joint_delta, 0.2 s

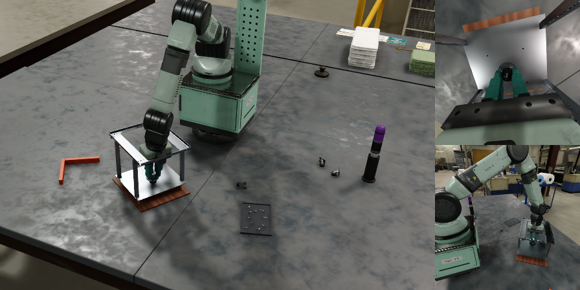R joints -12 53 -11 105 -1 29 -53, 451 -39 71, -10 -17 -98, -85 53 0, 23. Camera 1627 648 1026, -79 -31 -53, -39 92 4

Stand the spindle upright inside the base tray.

R516495514506504492489478
